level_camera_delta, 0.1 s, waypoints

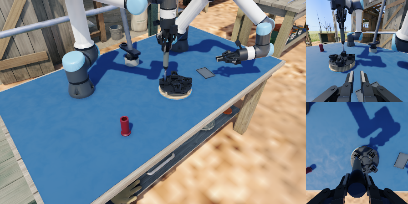R 71 506 1037, 0 100 -2, 75 1 66, 34. L 406 646 1159, -98 19 -3, -3 0 100, 15. Camera 788, 0 65 76, 100 0 0

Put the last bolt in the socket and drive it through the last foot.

R500502500501500500491 L499500499500500500500
